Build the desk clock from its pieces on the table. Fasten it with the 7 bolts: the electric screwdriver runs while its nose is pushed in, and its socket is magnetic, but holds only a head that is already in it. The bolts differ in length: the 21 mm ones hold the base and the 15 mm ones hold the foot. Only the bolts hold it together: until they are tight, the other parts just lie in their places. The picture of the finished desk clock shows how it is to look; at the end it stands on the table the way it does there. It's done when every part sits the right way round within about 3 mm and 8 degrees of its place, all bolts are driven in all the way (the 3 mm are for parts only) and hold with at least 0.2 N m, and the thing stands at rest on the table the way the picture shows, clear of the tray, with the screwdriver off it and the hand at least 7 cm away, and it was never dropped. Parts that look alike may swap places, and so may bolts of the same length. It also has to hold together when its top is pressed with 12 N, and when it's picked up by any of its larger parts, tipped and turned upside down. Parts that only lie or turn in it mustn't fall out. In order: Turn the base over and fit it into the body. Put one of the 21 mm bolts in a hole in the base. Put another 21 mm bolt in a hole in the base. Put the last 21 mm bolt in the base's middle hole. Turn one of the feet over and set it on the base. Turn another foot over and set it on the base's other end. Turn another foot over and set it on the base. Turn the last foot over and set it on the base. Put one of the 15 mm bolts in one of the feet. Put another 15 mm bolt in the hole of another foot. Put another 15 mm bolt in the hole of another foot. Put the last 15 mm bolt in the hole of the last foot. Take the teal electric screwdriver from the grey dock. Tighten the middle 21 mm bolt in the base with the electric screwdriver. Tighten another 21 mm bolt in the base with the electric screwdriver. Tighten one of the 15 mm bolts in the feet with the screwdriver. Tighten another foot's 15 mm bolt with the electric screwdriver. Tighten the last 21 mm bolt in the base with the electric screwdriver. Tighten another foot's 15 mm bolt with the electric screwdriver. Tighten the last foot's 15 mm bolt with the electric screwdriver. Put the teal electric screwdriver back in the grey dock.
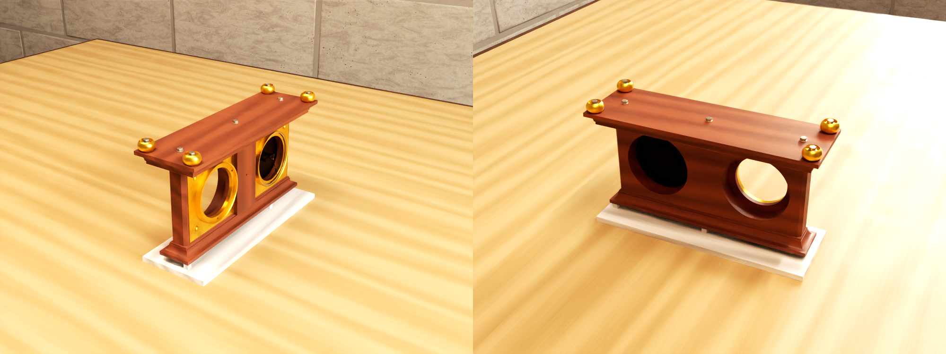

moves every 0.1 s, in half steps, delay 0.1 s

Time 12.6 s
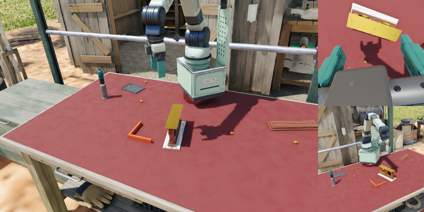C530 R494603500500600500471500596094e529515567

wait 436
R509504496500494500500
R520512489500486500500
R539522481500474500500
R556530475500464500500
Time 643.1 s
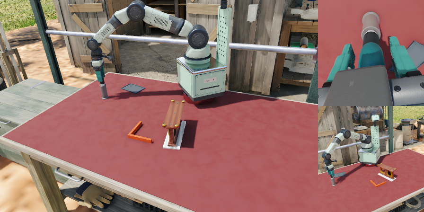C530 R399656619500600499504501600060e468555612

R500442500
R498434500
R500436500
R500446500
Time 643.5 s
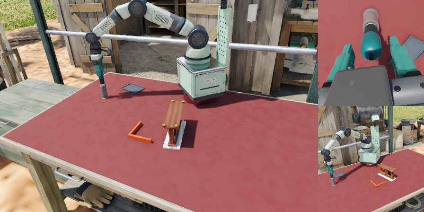C530 R399645619500600499504501600060e471550611

R500458500
R500472500
R500484500
hold
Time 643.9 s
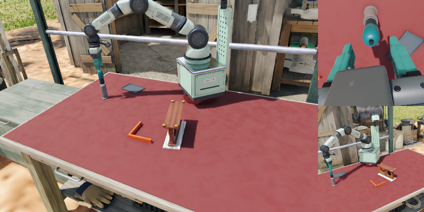C530 R399636619500600499504501600060e474546611

hold
hold
hold
hold
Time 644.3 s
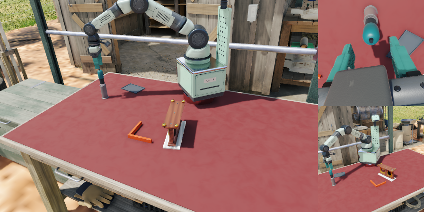C530 R399635619500600499504501600060e474546611

hold
hold
hold
hold
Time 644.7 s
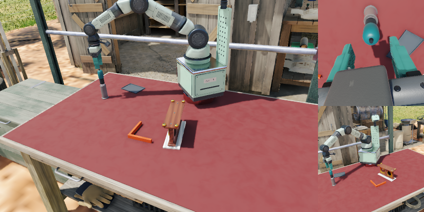C530 R399635619500600499504501600060e474546611

done
